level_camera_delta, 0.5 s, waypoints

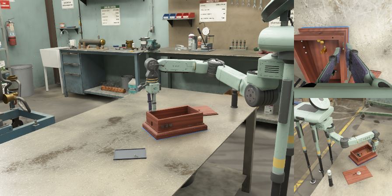R 18 483 1521, 1 100 -1, -36 1 93, 14. Base. Camera 1359, -1 27 96, 100 3 0

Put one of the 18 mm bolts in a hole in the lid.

R493497498493497523500
